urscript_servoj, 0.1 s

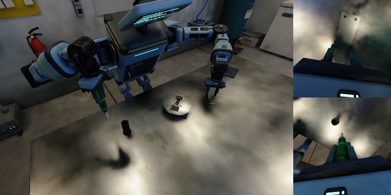R joints 142 71 -80 114 109 -113 2, 410 -370 281, 0 0 -100, 73 -69 0, 29. L joints 127 59 -111 109 -93 73 9, 482 315 14, 0 0 -100, -66 -75 0, 43. Torso joints 335. Base. Camera 894 -411 674, -65 35 -68, 52 85 -5
servoj([2.4773, 1.2393, -1.3889, 1.9977, 1.9058, -1.9803, 0.0281]) # right
rq_move(187) # right
servoj([2.2115, 1.0301, -1.9374, 1.9098, -1.6293, 1.2803, 0.1532]) # left
rq_move(155) # left
set_torso([0.335])
set_base([0.000, 0.000, 0.0000])

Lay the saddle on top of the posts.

servoj([2.4790, 1.2386, -1.3878, 1.9972, 1.9074, -1.9823, 0.0289]) # right
rq_move(254) # right
servoj([2.2159, 1.0336, -1.9353, 1.9164, -1.6272, 1.2861, 0.1556]) # left
rq_move(178) # left
